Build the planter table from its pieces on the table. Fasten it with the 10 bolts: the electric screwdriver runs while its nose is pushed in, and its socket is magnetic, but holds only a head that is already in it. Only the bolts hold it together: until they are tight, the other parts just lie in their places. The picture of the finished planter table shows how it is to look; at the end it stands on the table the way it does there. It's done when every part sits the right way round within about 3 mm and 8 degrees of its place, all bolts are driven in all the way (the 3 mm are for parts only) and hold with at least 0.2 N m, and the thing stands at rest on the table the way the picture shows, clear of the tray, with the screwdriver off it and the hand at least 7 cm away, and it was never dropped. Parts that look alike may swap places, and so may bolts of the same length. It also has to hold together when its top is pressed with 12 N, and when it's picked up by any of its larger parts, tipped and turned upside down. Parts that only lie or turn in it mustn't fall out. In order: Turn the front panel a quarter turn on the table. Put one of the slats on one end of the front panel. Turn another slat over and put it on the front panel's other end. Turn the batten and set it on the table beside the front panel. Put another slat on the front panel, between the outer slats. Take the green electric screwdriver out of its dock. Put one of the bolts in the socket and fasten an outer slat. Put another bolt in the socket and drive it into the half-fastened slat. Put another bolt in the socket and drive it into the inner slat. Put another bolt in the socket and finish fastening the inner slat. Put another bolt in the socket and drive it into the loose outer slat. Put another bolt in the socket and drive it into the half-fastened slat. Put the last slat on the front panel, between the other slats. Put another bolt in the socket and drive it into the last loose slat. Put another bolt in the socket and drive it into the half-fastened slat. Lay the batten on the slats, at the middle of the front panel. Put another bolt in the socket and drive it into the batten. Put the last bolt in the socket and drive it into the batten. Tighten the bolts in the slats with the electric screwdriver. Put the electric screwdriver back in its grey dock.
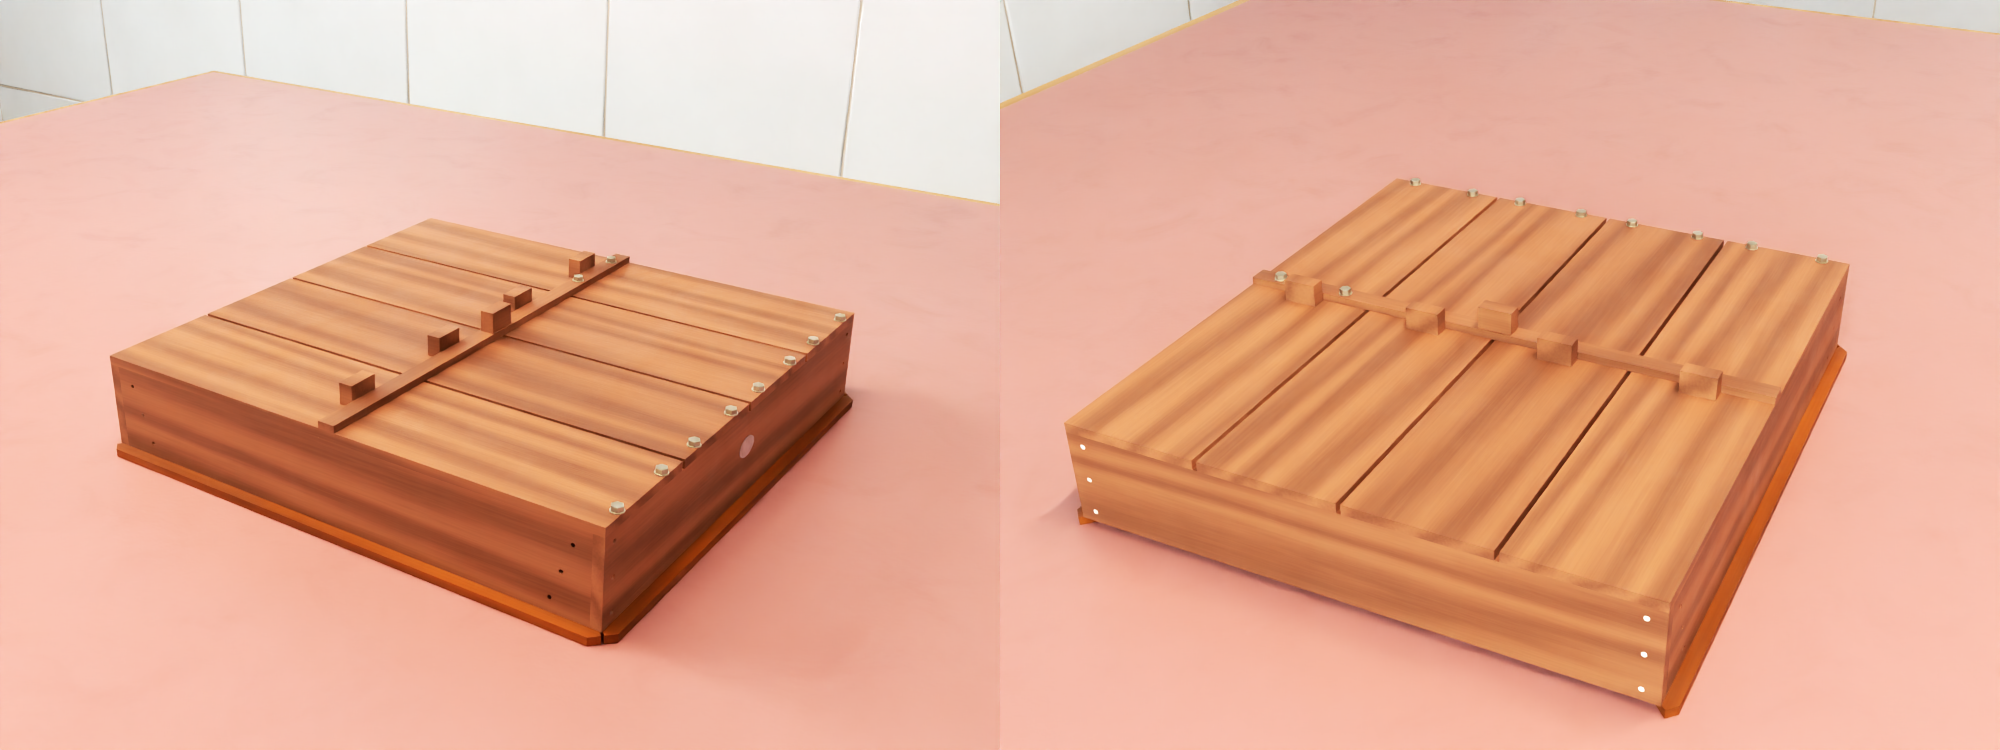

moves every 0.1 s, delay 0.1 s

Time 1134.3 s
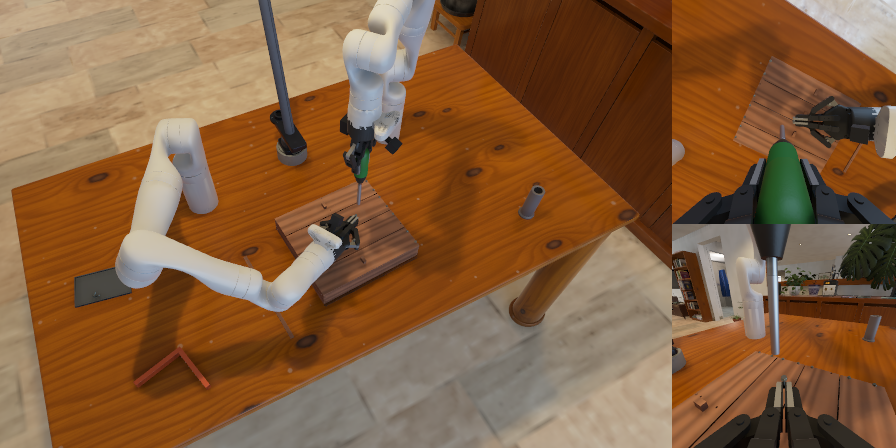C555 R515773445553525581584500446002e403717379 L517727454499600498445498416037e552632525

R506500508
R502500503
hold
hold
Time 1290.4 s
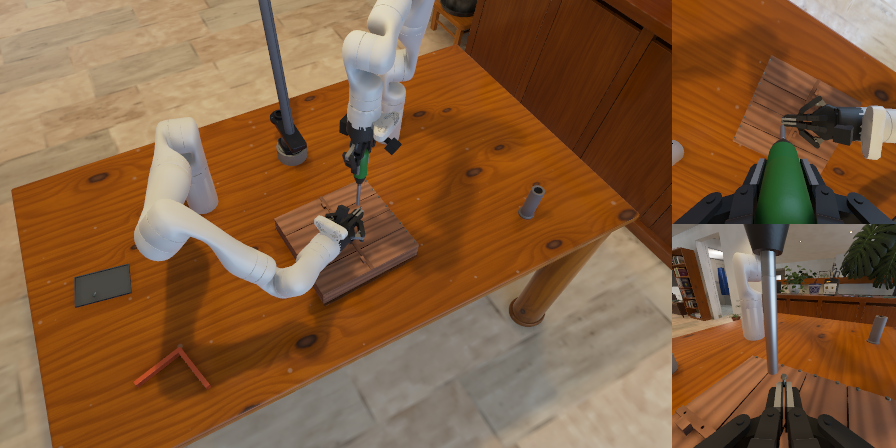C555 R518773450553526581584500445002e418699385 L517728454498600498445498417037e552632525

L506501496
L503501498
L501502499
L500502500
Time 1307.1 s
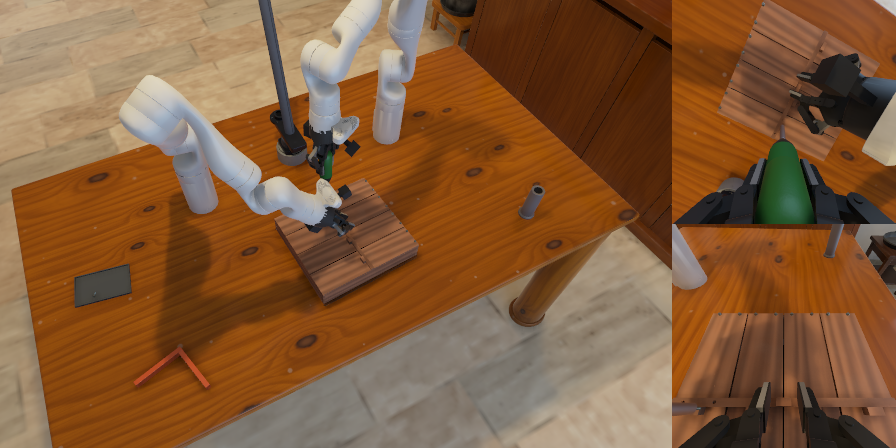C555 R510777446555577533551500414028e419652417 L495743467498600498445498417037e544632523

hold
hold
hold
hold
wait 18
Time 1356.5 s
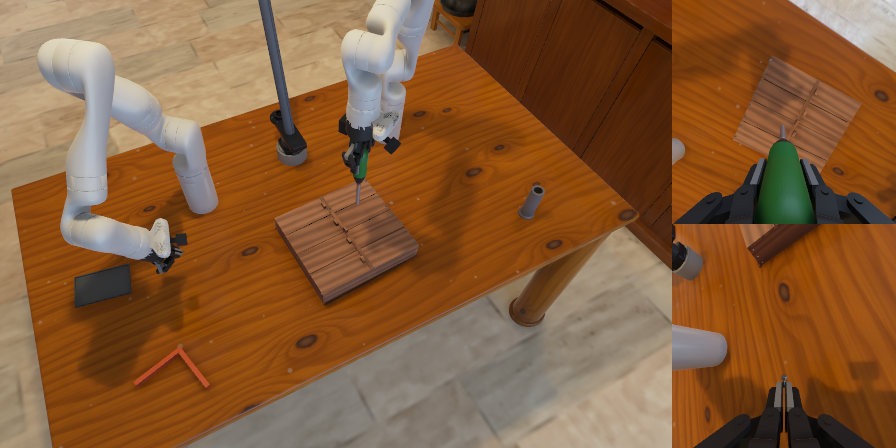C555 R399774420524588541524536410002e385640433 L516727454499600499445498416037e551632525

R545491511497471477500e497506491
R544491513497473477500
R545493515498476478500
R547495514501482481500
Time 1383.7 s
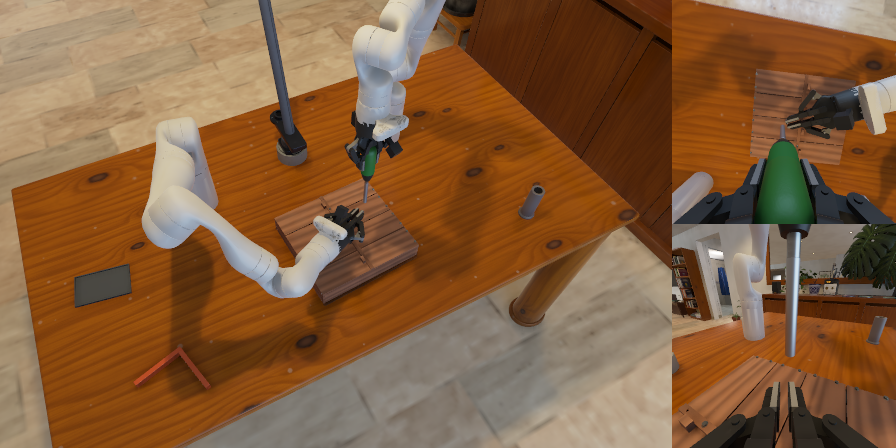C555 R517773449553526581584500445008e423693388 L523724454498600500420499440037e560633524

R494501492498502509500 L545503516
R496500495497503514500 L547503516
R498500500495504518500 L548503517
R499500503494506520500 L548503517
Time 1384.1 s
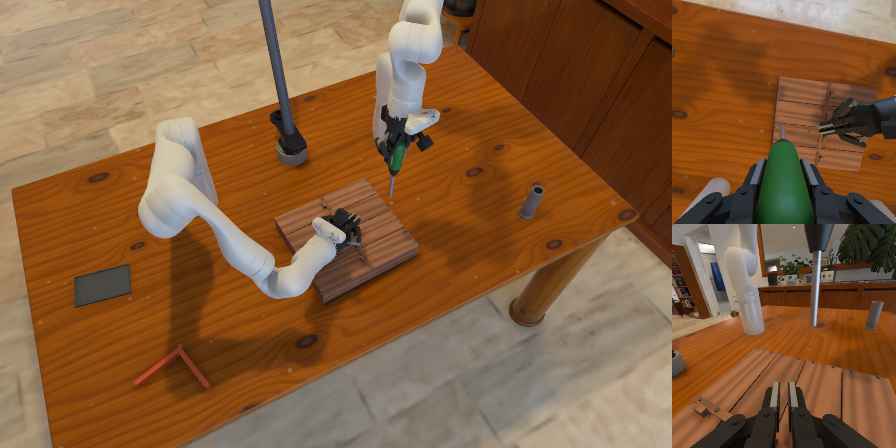C555 R515773446551534579581509443008e423686392 L542726461498600500420498440037e563630536

R501500504494507521500 L548503517
R501500504494507521500 L545503514e504499514
R501499505494508520500 L540502512
R501500504493509519500 L530502509
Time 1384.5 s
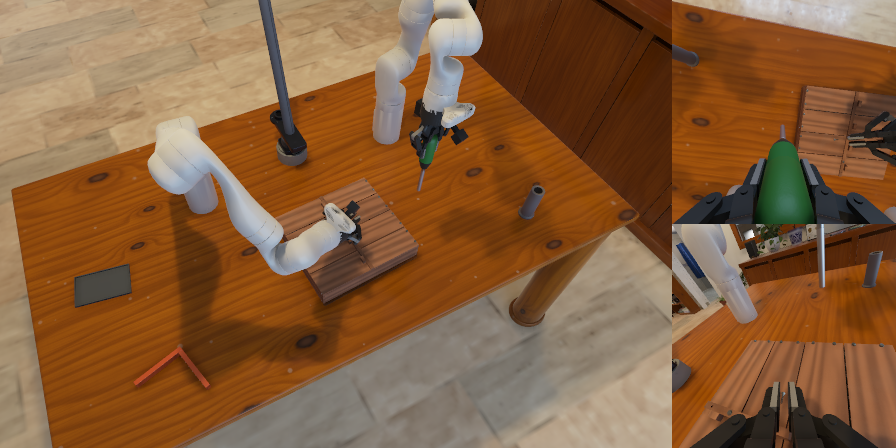C555 R515773447545555570570528434008e431668405 L562728467498600499420498440037e563629544

R500499504493508517500 L519500505
R501498503493508516500 L508500502
R500499503494509516500 L502499500
R501499505494509515500
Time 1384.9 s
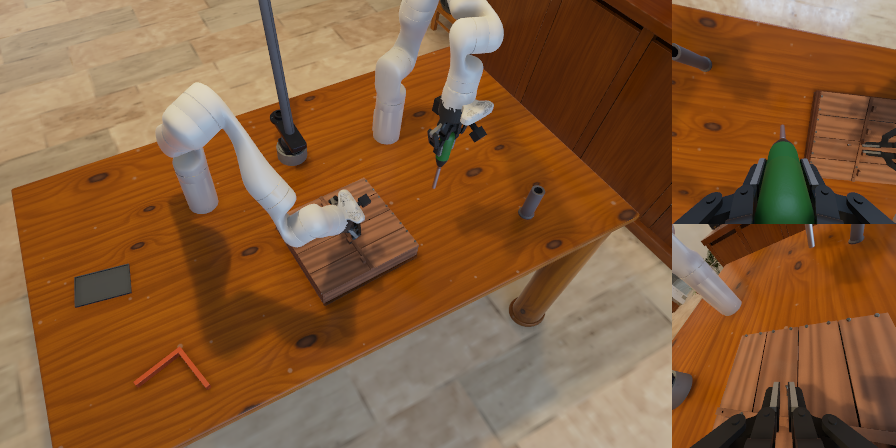C555 R515773448536572559551537423008e438656421 L571728470498600500420498440037e564629546

R501500504493509514500 L500499500
R501500504493509513500
R500500503492509513500
R500499503492510512500
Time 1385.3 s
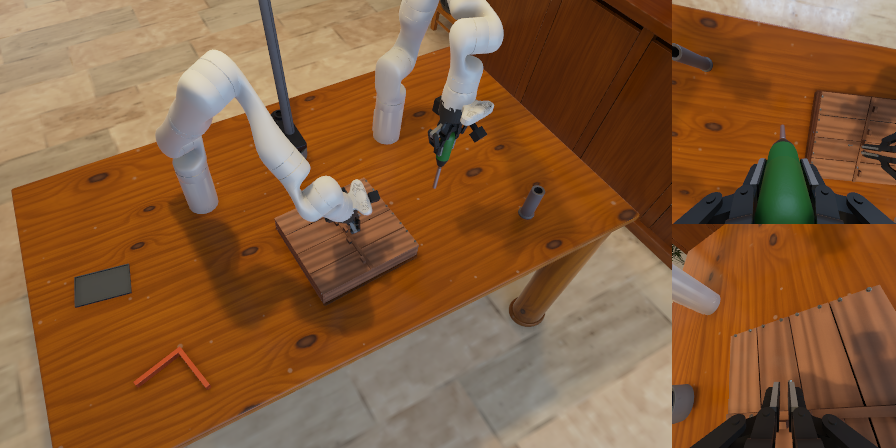C555 R515772450527584548531539414008e444649435 L572728470498600500420499440037e564629546

R501499504493510511500
R501499502492510511500
R501498503492509511500
R501498504492509510500
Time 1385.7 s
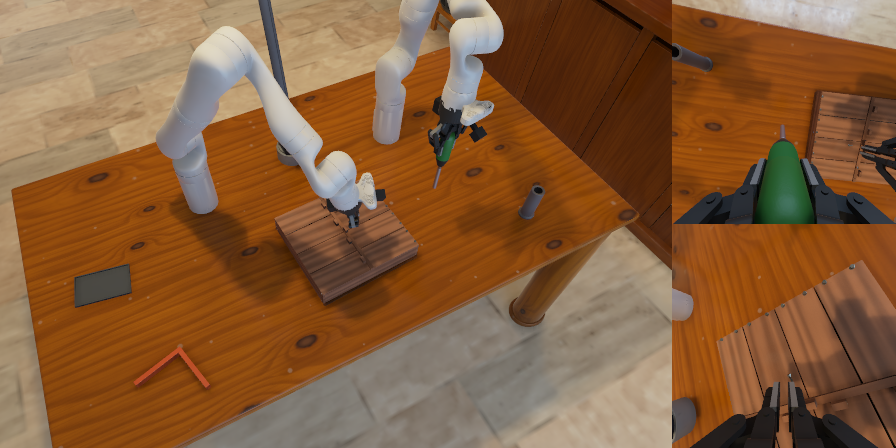C555 R516772451518592535511533406008e449646448 L572728470498600500420499440037e564629546

R500500503492510510500
R501499503491510510500
R500500503490511509500
R501501504491511509500
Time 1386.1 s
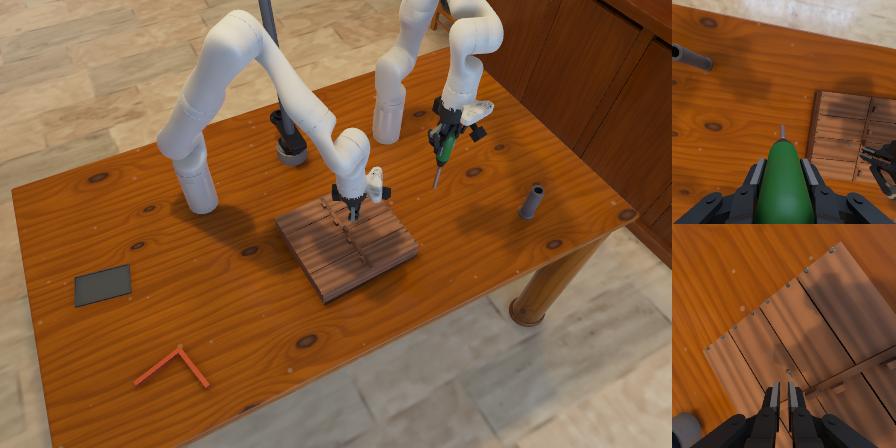C555 R516771453508597522492523403008e453644460 L572728470498600500420499440037e564629546

R501502503491510509500
R500505502491509508500
R500508503491509507500
R499512502493507506500e516509521
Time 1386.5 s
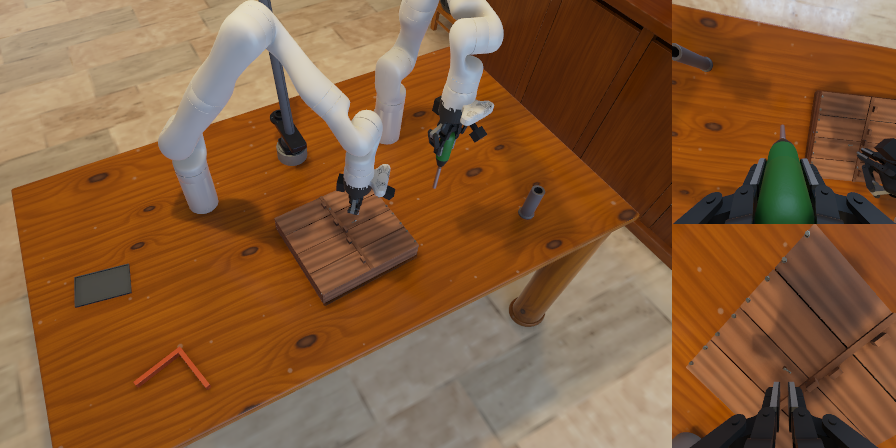C555 R516772454499600509475508404008e459646471 L572728470498600500420499440037e564629546

R499516503496504503500
R500516501
R500511500
R500504500
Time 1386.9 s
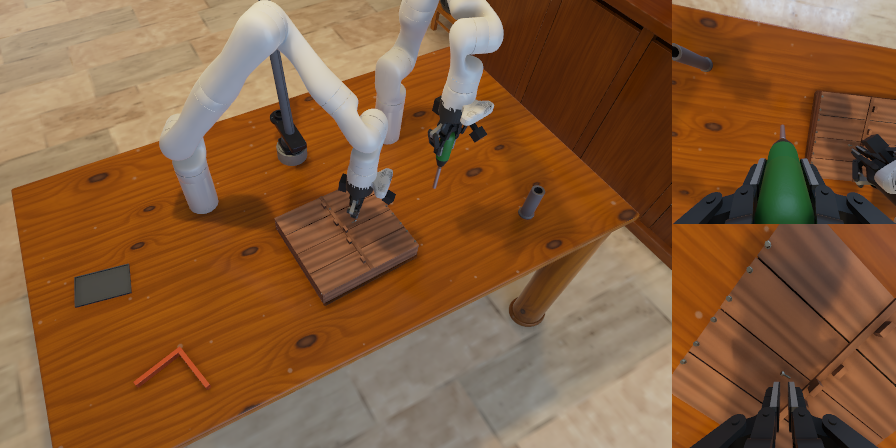C555 R516778455494600502468500405008e465649476 L572728470498600500420498440037e564629546

hold
hold
hold
hold
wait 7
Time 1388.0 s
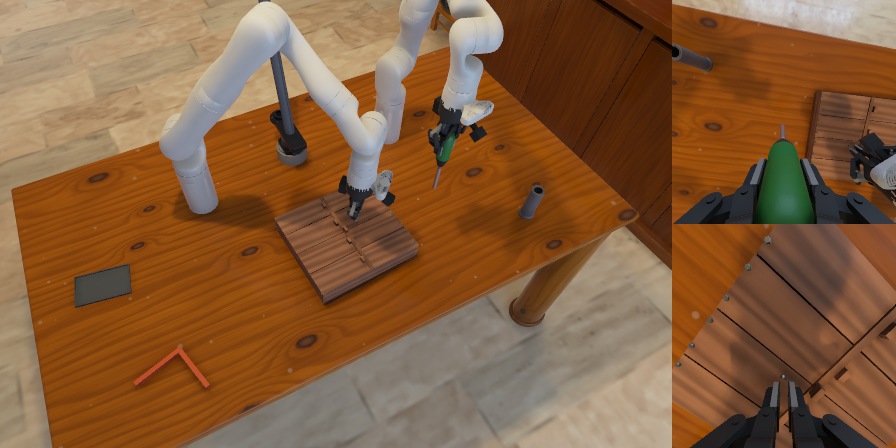C555 R516779455494600502468500405008e465650476 L572728470498600500420498440037e564629546

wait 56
R500500500500499500500
R500500499500497500500
R499501499500493500500
R499501499500486500500
R498500499500480500500
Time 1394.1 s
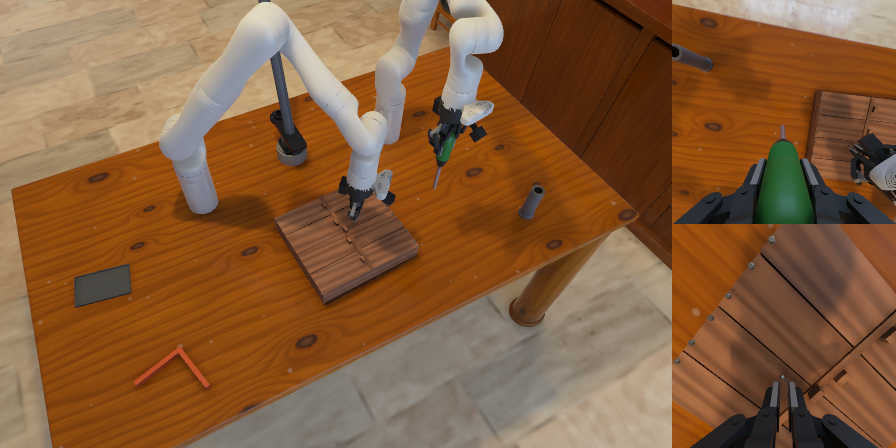C555 R516779454494600502473500404008e465650475 L572728470498600500420498440037e564629546

R498499498500476499500
R498500498500473499500
R498500498500472500500
R498500498500471500500
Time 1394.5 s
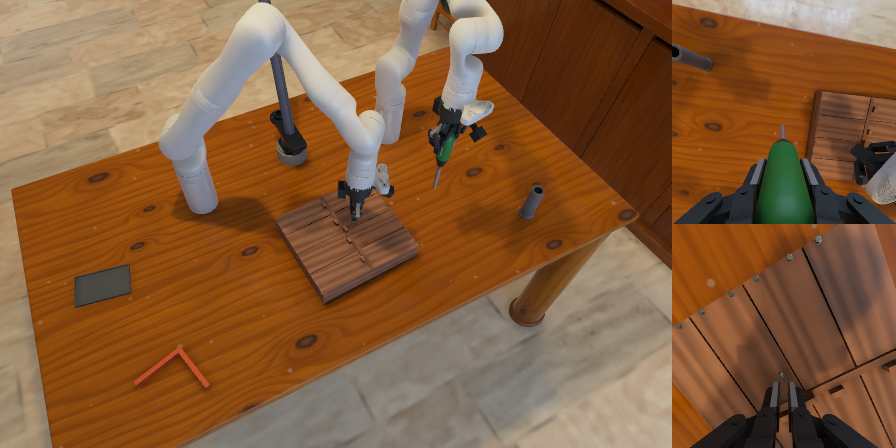C555 R515779454494600500508500400008e463649472 L572728470498600500420498440037e564629546

R498500497500472500500
R498500498500474500500
R498500499499476501500
R498500499499480501500
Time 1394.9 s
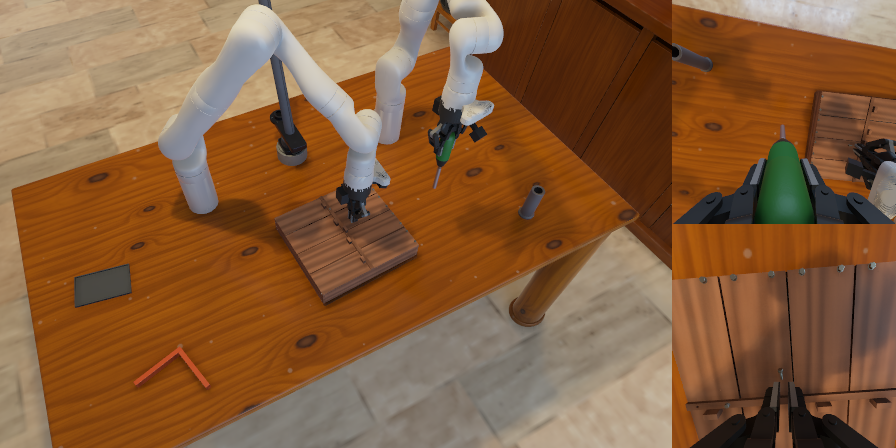C555 R514779453495600497548500412008e461648469 L572728470498600500420498440037e564629546

R498500499500487500500
R499500498500494500500
R500500501
hold
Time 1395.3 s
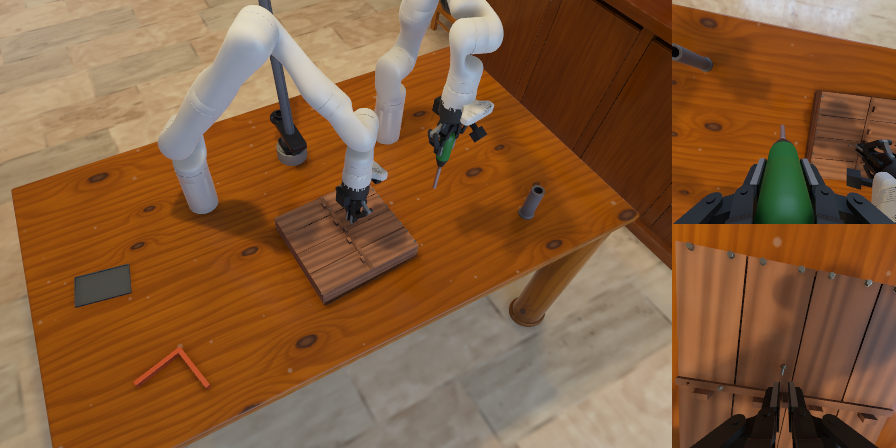C555 R514779452495600495566500425008e460647467 L572728470498600500420498440037e564629546

hold
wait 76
R500501500
R501502500500501500500
R501506501500503500500
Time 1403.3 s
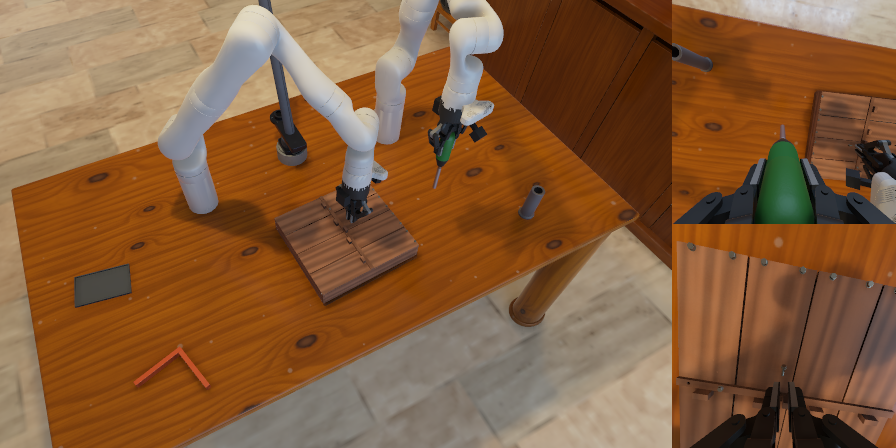C555 R514779452495600495566500425008e460647467 L572728470498600500420498440037e564629546

R501509502501505500500
R500510502501505500500e506504504
R500508500
R500506500
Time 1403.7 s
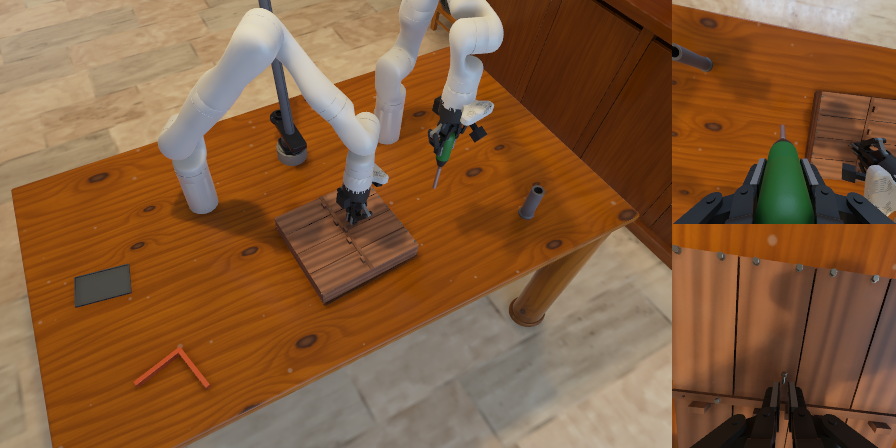C555 R514783453494600496561500421008e463649468 L572728470498600500420498440037e564629546

R499504500
hold
hold
R500500500500500500492
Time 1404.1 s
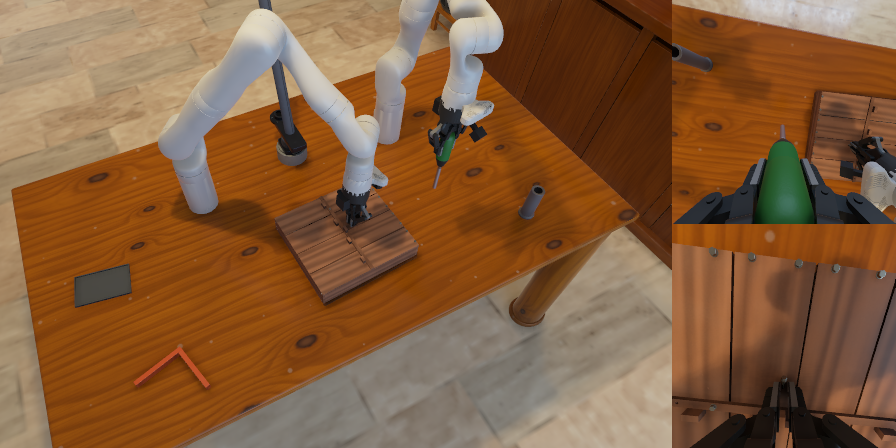C555 R514785453494600496561500420008e464650468 L572728470498600500420498440037e564629546

hold
hold
hold
hold
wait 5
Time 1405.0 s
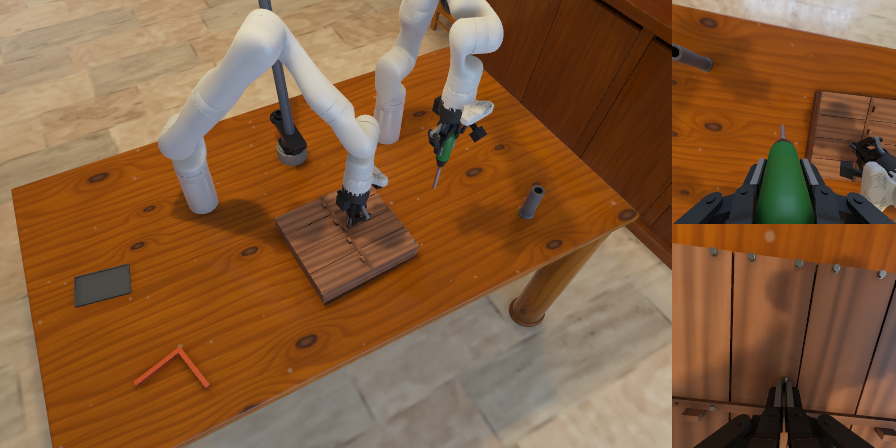C555 R514785453494600496561500420002e464650468 L572728470498600500420498440037e564629546

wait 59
R501498500 L498499499
R501495500 L496499499500499500500
R500487500 L493500498
R500480501500500499500 L491500497500499500500
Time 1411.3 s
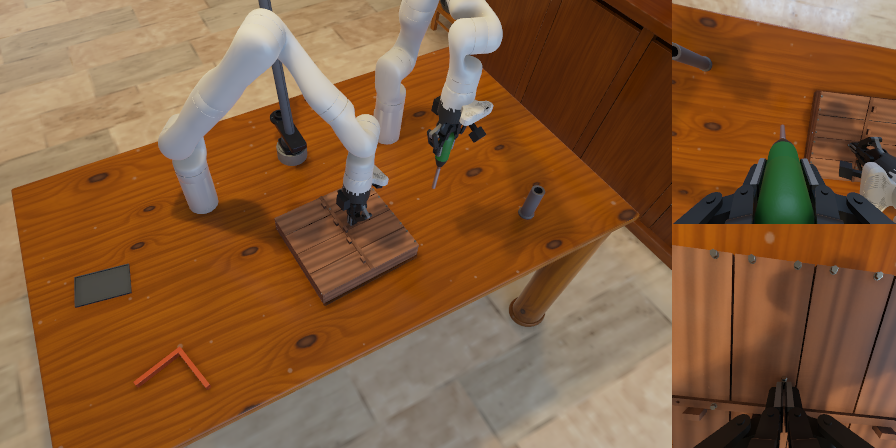C555 R514784453494600496561500420002e463649468 L571728470498600500420498440037e564629546

R501477499503499497500 L486499495500497500500
R499481497507498496500 L482498494500497500500
R498487494510498494500 L479498493500497500500
R499492496512497492500 L478498493500496500500
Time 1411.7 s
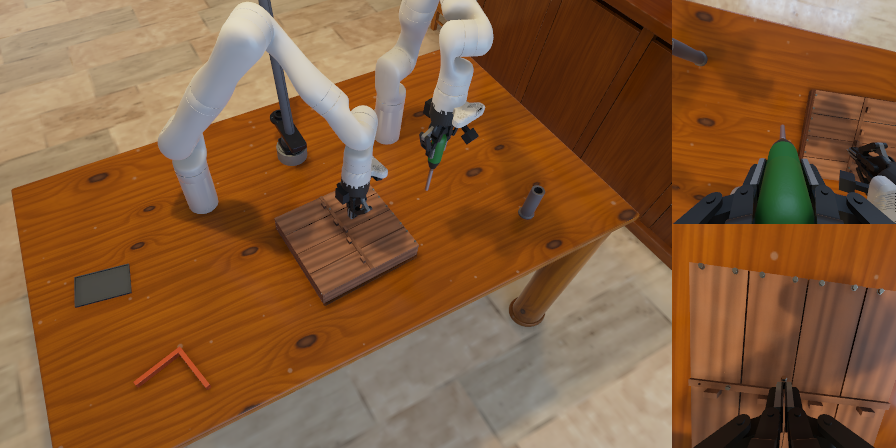C555 R514775452498600500562501421002e457645466 L565729468498600500422499437037e563629544

R499496495514496491500 L477498493500495500500
R499498494515496490500 L475498493499495500500
R499500493515497489500 L469499490499495500500
R499501494515496489500 L461498488500494500500
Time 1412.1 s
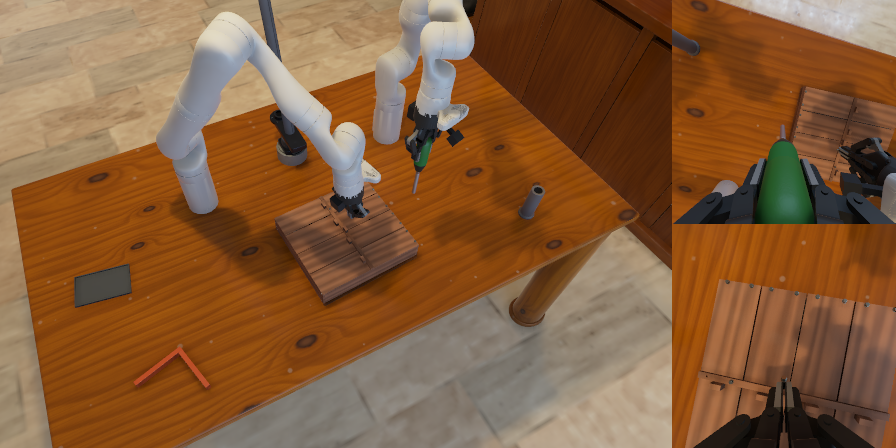C555 R513773450510598519567507426002e448644452 L555728465499600499427498432037e563629541

R500501494515496489500 L457498487500492500500
R499501494515496489500 L457499488500492500500
R498501493515497487500 L457499489500493501500
R498500493516497486500 L458498490500493501500
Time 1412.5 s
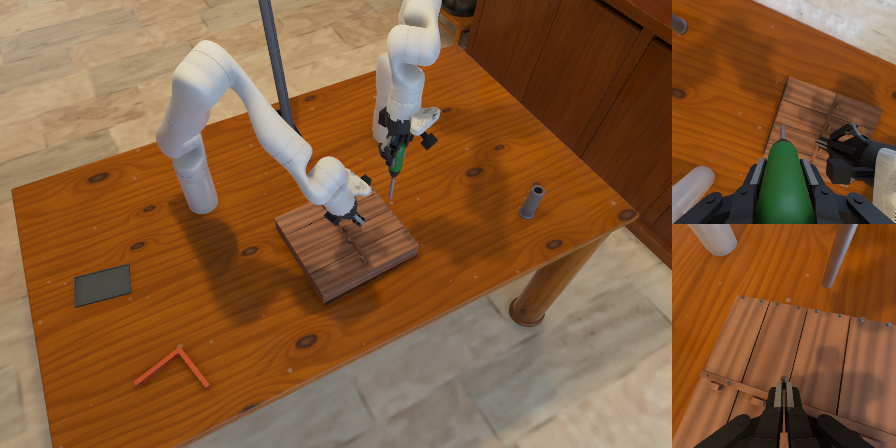C555 R513773448524589539572511432002e440648434 L537728460499600499435499424037e561630534

R498500492517496485500 L461497490499493500500e495505479
R498500491518496484500 L465498490499494500500
R498499491520496482500 L475499493500496500500
R499499491521496480500e471560441 L486499496500497501500
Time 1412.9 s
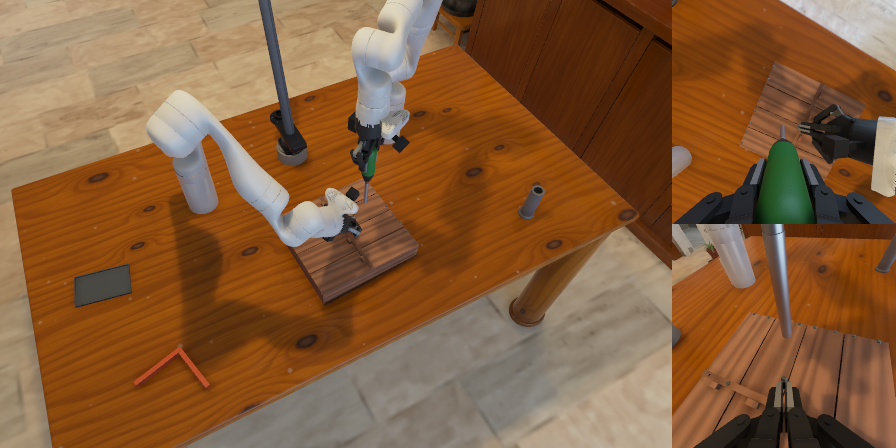C555 R512773445538570560578509439002e429660412 L520727455499600498443498418037e558633524

R500499491521497480500 L494499498
R501500494521498480500
R505500503516498484500
R510501512510499490500
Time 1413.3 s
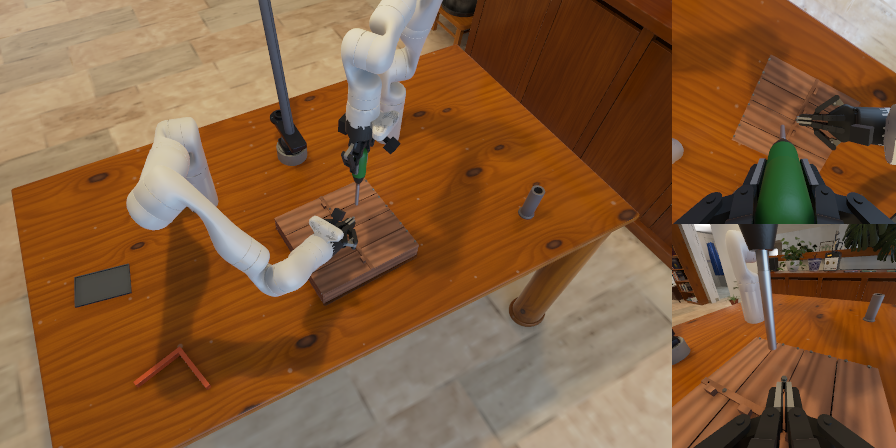C555 R512772441551537578583503445002e417687390 L516727454498600498445498416037e557633522

R513499519
R512500519502500499500
R508500515
R504501508
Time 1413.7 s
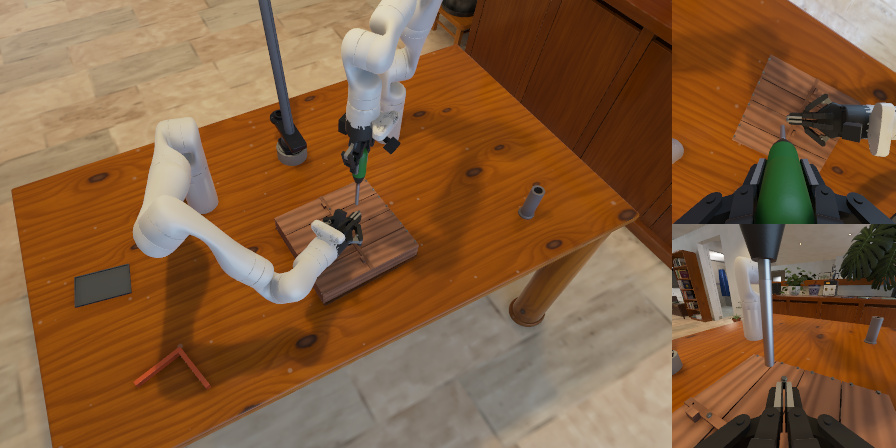C555 R517772448553525581584500446002e418697386 L516727454498600498445498416037e557633522

R502500502
L500499500500500499500
hold
hold
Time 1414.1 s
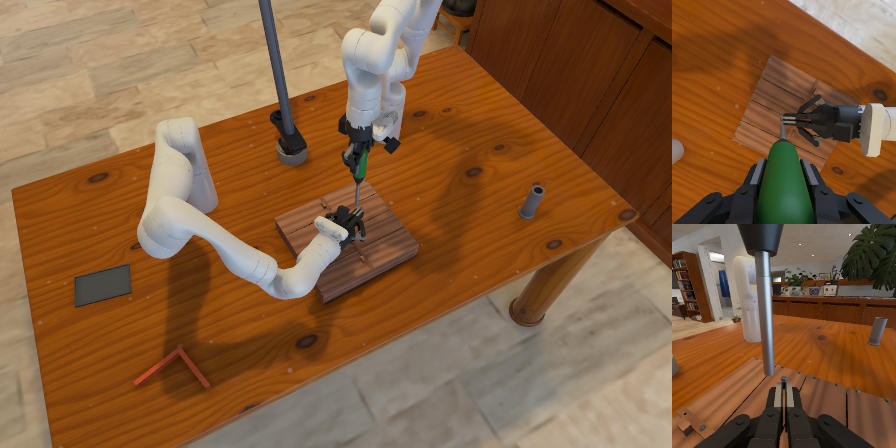C555 R518772450553524581584500446002e420698386 L516727455499600498445498416037e557633522

hold
hold
hold
hold
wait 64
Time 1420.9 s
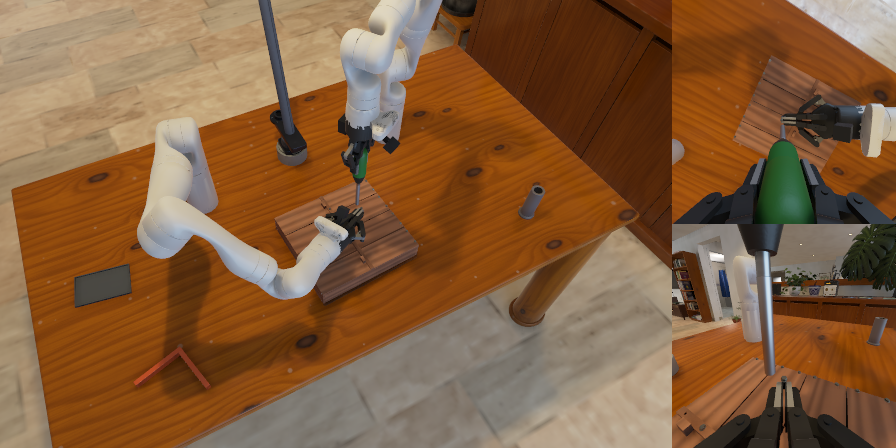C555 R518772450553525581584500446002e420698386 L516727454499600498445498416037e557633522

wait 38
L501499500
L503500498
L506502497
L508502497
L507501497
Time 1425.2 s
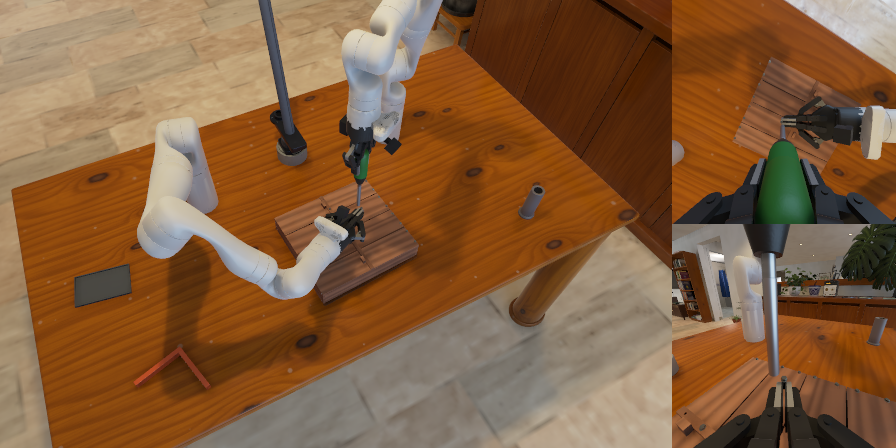C555 R518772450553525581584500446002e420698386 L517728454499600498445498417037e557633522

L503501498
L501503500
L500502501
L500501500500504500500
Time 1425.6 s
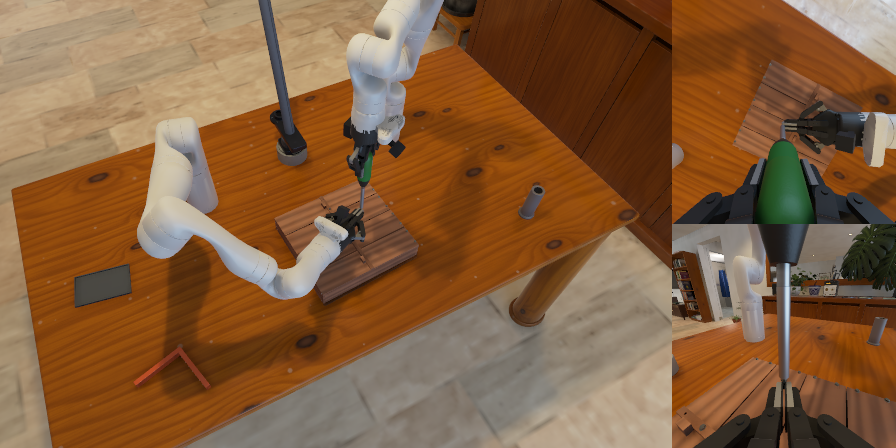C555 R518772450553525581584500446002e420698386 L519729453499600498445498416037e558634521

L500500500500517500500e514505492
L500500500500530500500e528511484
L501499501500536500500e534515480
L501500500501537501500e536520476
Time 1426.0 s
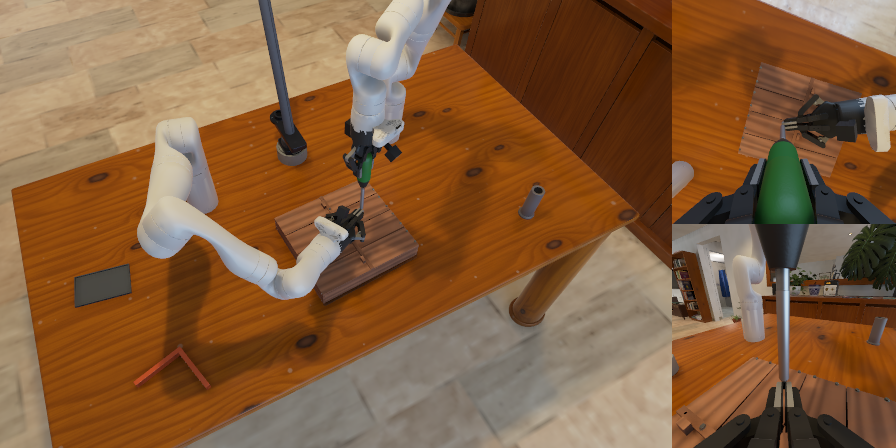C555 R518773450553525581584500446002e420698386 L519730453499600499426498432037e564636518

L501500500501537501500e537525471
L501500500500533500500e533526471
L501500500500519500500
L500500500501501500500
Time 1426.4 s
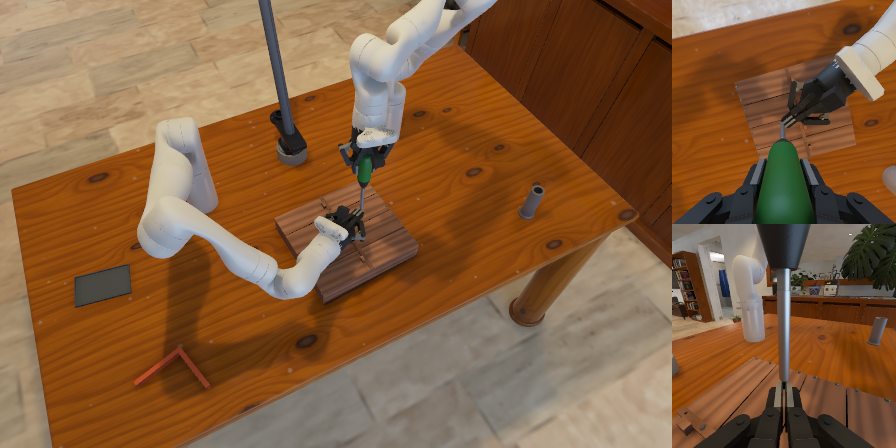C555 R518772450553525581584500446002e420698386 L520730454498600499402498480037e579645507

L499500500501481500500e482485515
L498500501500467499500e467473528
L498499500499462499500e462474531
L499498500499462499500e463479526
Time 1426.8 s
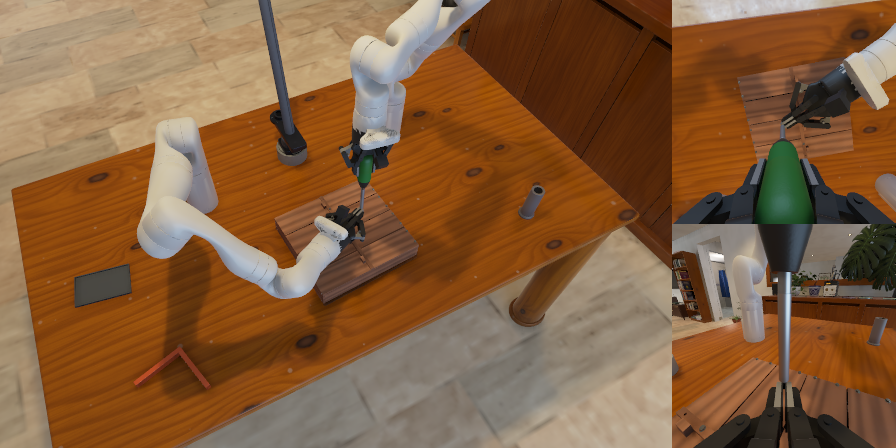C555 R518773450553524581584500446002e419698386 L520730453498600500408498460037e573641511

R500499500499500500500 L499498500499463500500e465484522
R500499500 L499498500499469500500e472489516
L499499499499484500500
R500500501 L499499498
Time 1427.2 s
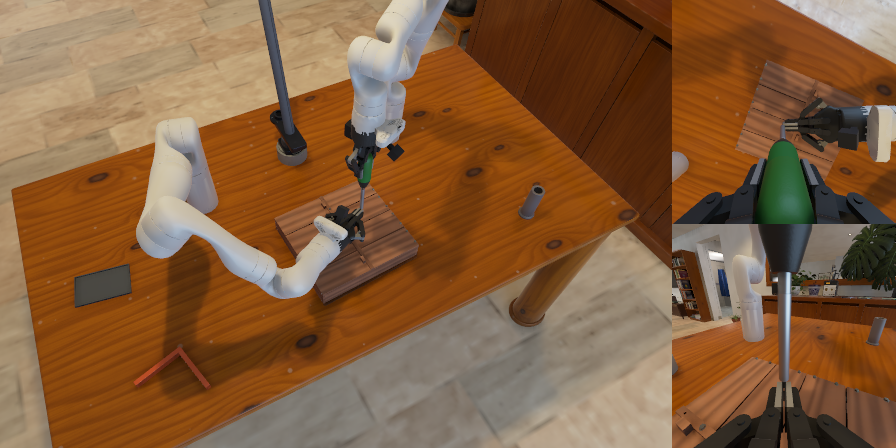C555 R518772449553525581584500445000e419698386 L519730453499600500442499419037e559634520

hold
R500500500500500500500 L500499500500500500500
hold
hold
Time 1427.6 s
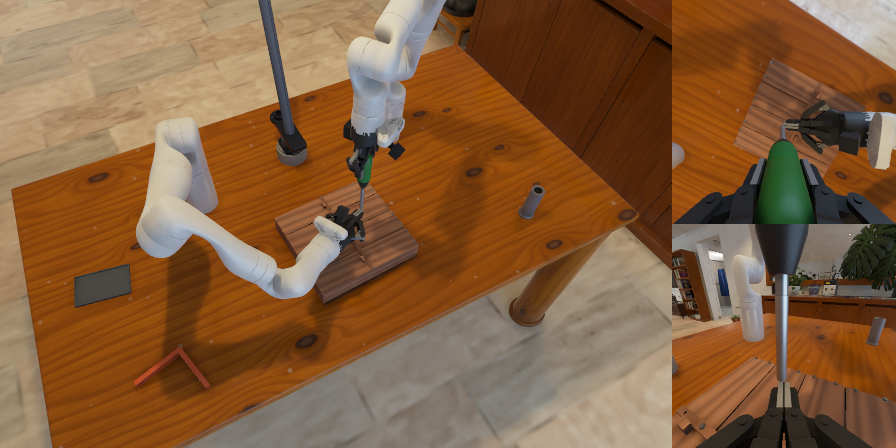C555 R518772449553525581584500445000e419697386 L519730453499600500445499417037e559634520

hold
hold
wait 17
R500500500500500500514
R500500500500500500509
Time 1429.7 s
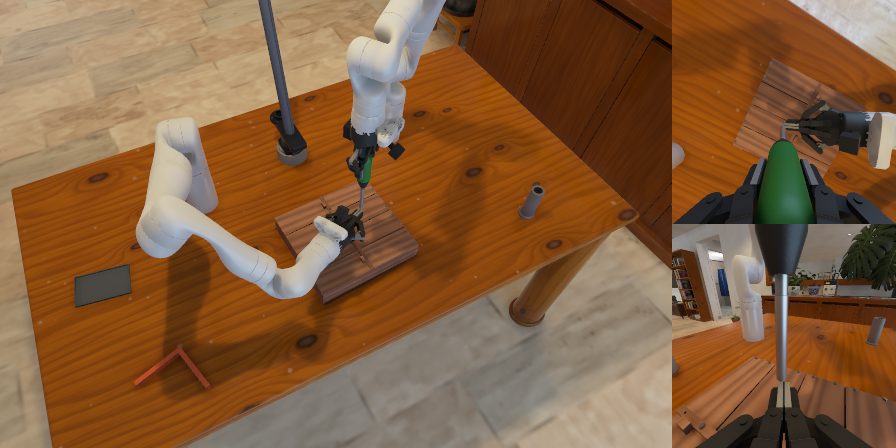C555 R518772449553525581584500445000e419697386 L519730453499600500445499417037e559634520

hold
hold
hold
hold
L500496500
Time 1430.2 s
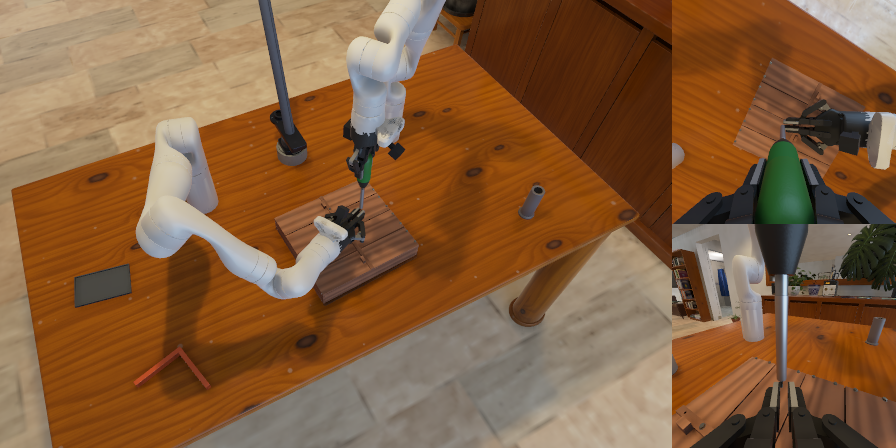C555 R518772449553525581584500445008e419697386 L519730453499600500445499417037e559634520

L500492500
L499488500
L499488500
L500490500
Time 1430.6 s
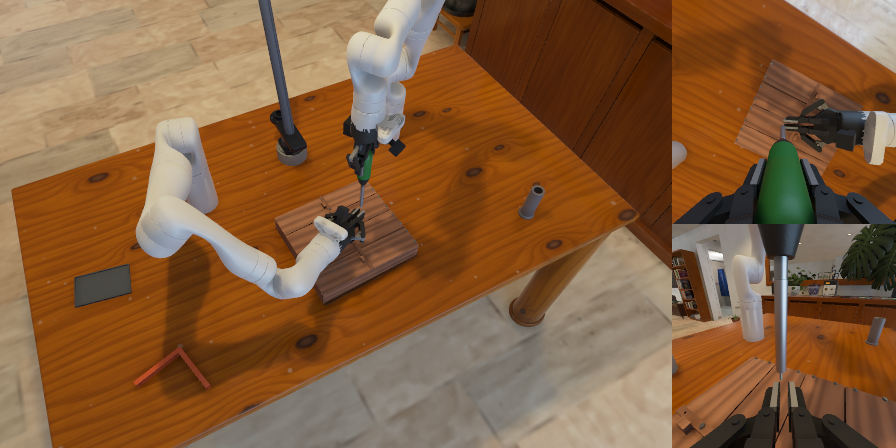C555 R518772449553525581584500445008e419697386 L519727453499600499445499417037e559634521

L500495500
hold
hold
hold
hold
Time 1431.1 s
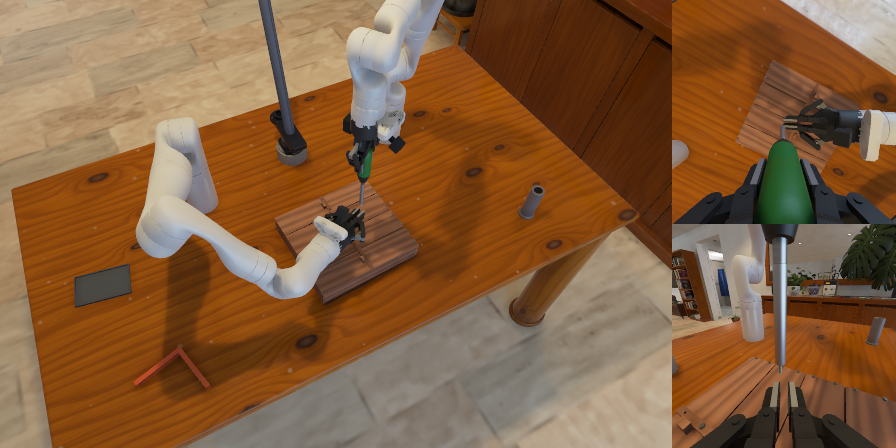C555 R518772449553525581584500445008e419697386 L519725453499600499445499417037e558634521

hold
hold
hold
hold
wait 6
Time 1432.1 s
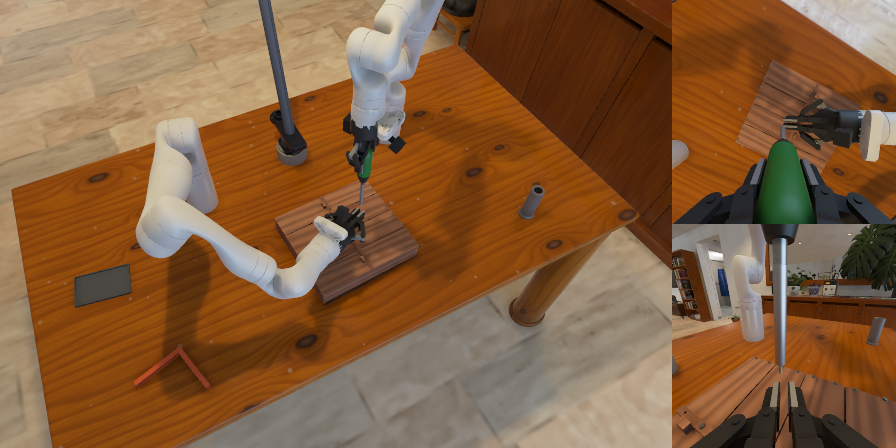C555 R518772449553525581584500445008e419697386 L519726453499600500445499417037e558634521

hold
R499500499 L498499501
R498500497 L496499504
R496500494499501501500 L488499510
R493500491498501502504 L480498516
R492500491496503505500 L472503522
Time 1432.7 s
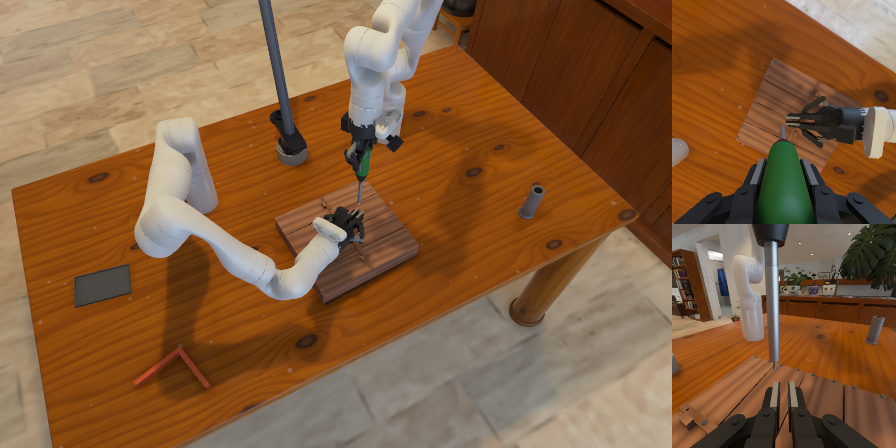C555 R517772448553526581583500445008e418697386 L517726455499600500445499417037e558633522

R492502493492506510509 L468510525
R493501496489509513500 L465516527500500500500
R493501499486511515505 L465518526499500500500
R494502501485513515500 L469520524
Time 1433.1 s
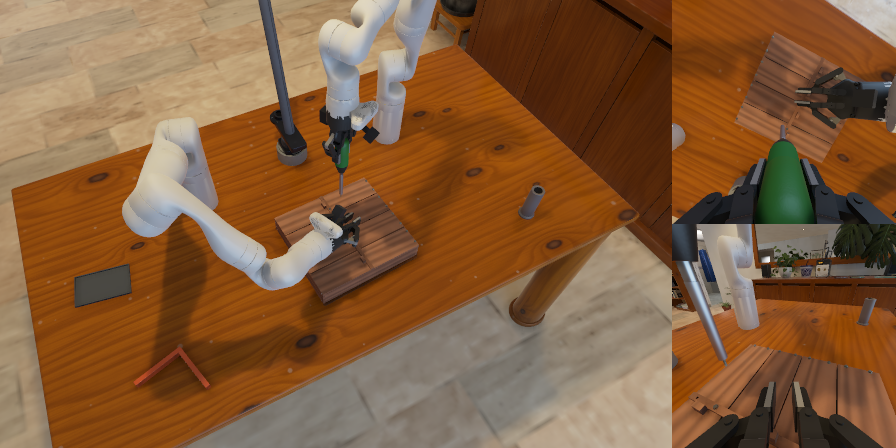C555 R514773445556541573578504438017e416683391 L503730466499600499445499417037e553632525

R495502503485514514504 L472521522
R494503502486514513500 L479520516
R494502502487514511500 L487518509e497503492
R495503501489512509500 L496512503
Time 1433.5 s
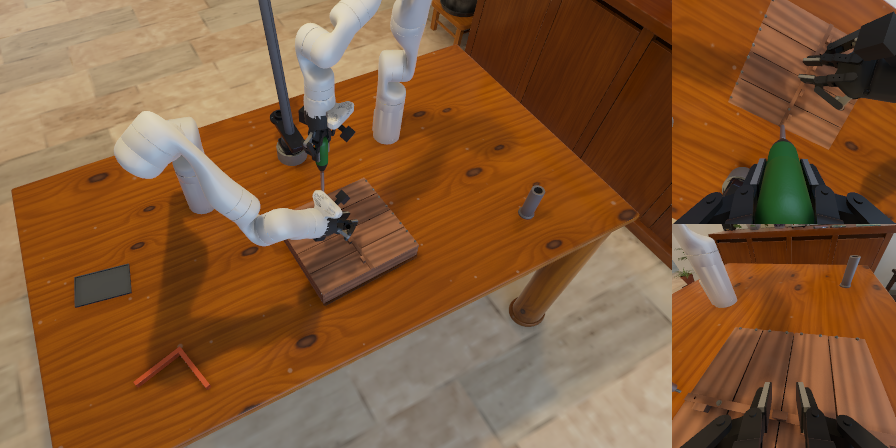C555 R511774446557566550563505422026e417660408 L491739475499600499445498417037e548632524

R496504502491509506500 L499506501
R497505500494506504500 L500501500
R499504501498503502505
R500503500 L500499500
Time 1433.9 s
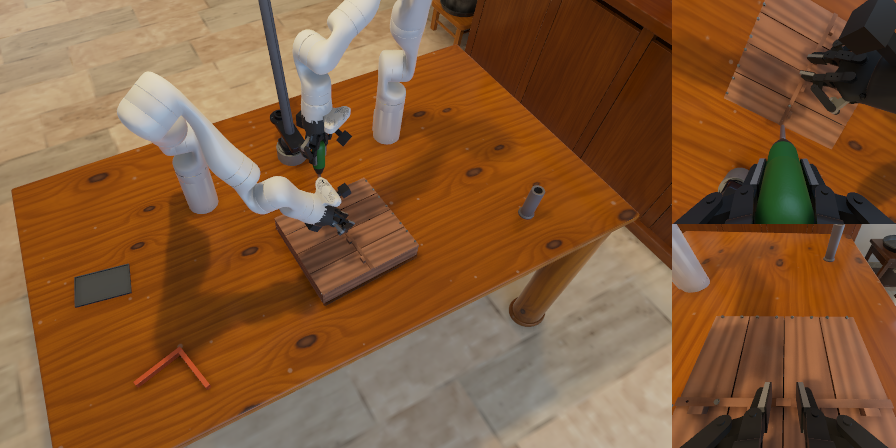C555 R510776446555576533551500414026e419651419 L490743476499600499445498417037e548633522

R500502500
hold
R501500500500500500497
hold
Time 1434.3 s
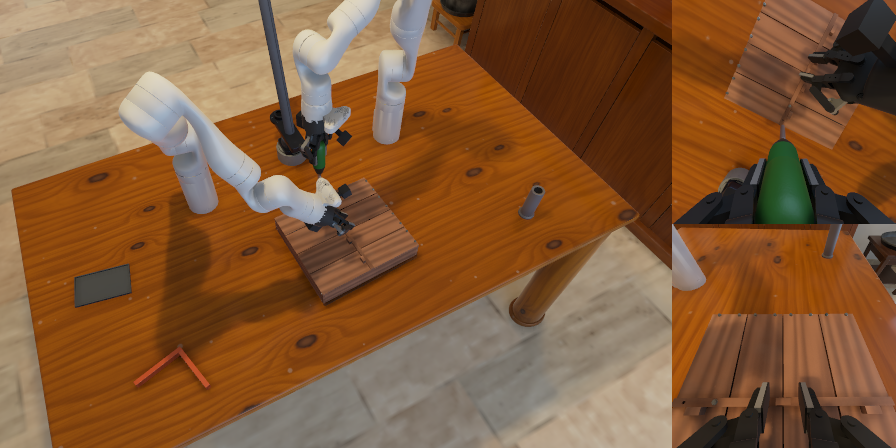C555 R510776446555577532550500413031e419651419 L490743476499600499445498417037e548633522

R500500500
hold
hold
hold
